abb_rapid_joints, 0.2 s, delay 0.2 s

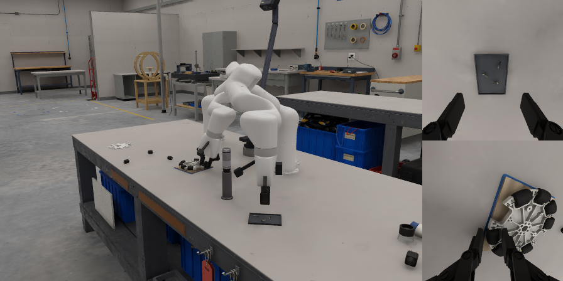R joints 114 53 -63 109 35 60 8, 356 73 800, 14 -30 -94, 45 -83 33, 31. L joints 17 55 -72 102 56 69 -115, 494 676 852, -1 -1 -100, -68 -74 1, 88. Camera 1299 1582 1344, -53 -82 -24, -84 55 -2
T_ROB_R: MoveAbsJ [113.8,53.0,-63.2,108.6,35.0,59.6,7.9], vmax, fine, tool0;
T_ROB_R: g_MoveTo 31.4;
T_ROB_L: MoveAbsJ [17.1,54.6,-72.1,102.0,55.8,69.0,-115.0], vmax, fine, tool0;
T_ROB_L: g_MoveTo 88.4;

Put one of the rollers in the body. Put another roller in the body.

T_ROB_R: MoveAbsJ [115.4,49.9,-65.9,108.4,32.7,62.2,8.8], vmax, fine, tool0;
